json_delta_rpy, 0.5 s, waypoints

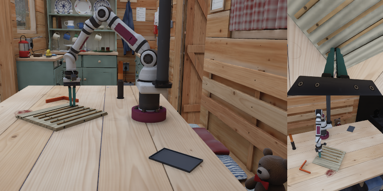R 385 -154 794, 0 1 -100, 98 17 0, 5. Camera 188 1221 1149, -13 -97 -22, -99 12 2

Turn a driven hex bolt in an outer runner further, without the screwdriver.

{"arm": {"rotation": {"roll": -0.3, "pitch": -0.1, "yaw": 0.2}, "grip": 0.00}}
